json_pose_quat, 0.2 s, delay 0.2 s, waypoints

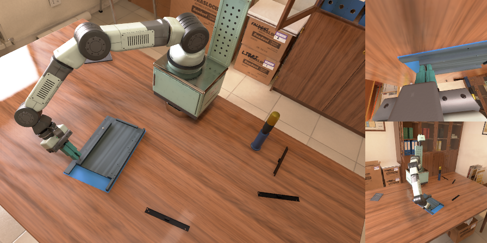R 536 -141 805, -15 62 -77, -97 -24 0, 6. Camera 781 397 1703, -56 -28 -78, -57 81 12
{"arm": {"position": [0.536, -0.141, 0.805], "rotation": [0.208, -0.741, 0.580, 0.266], "gripper": 0.006}}

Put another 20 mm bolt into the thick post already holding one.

{"arm": {"position": [0.536, -0.140, 0.803], "rotation": [0.204, -0.741, 0.583, 0.261], "gripper": 0.004}}
